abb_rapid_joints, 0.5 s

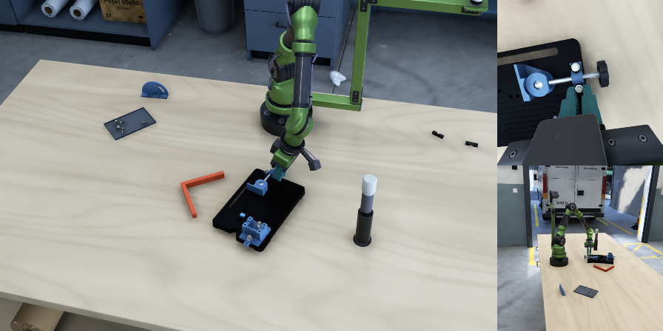R joints -39 21 -23 127 -22 50 117, 291 43 48, -7 -28 -96, -96 28 -1, 11. Camera 1487 334 1287, -68 -22 -70, -26 97 -5
MoveAbsJ [-38.8,20.8,-22.7,127.0,-22.1,50.1,117.2], vmax, fine, tool0;
g_MoveTo 10.8;

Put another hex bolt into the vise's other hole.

MoveAbsJ [-38.4,20.5,-22.6,127.2,-21.6,49.8,116.7], vmax, fine, tool0;
g_MoveTo 25.8;
